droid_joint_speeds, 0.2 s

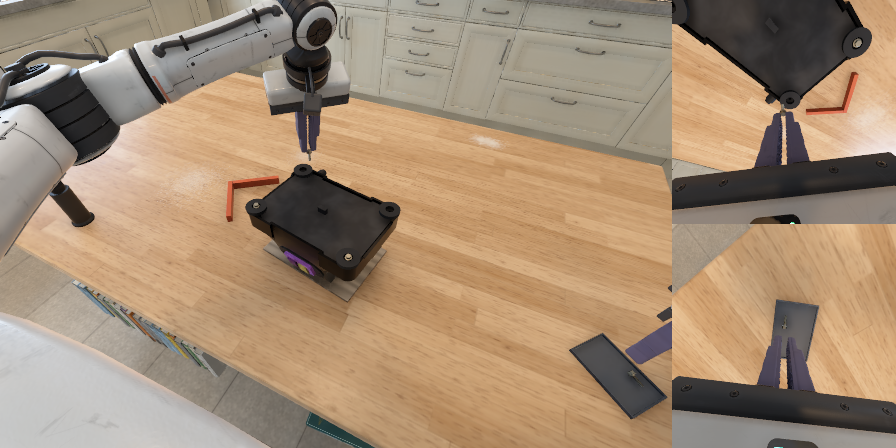R joints 67 47 -72 81 75 -89 -15, 521 -316 62, -1 0 -100, -73 69 1, 9. L joints 83 39 -74 77 63 -94 75, 622 318 201, 28 21 -94, -65 76 -2, 7. Torso joints 353. Base. Head 25 47. Camera 142 33 562, 62 29 -73, 42 -91 0

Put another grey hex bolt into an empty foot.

[-0.05, 0.05, 0.00, 0.01, -0.01, 0.06, -0.04, 0.93, -0.12, 0.03, -0.08, -0.04, -0.22, 0.09, 0.12, 1.00, 0.000, 0.000, 0.000, 0.00, 0.00, 0.00]
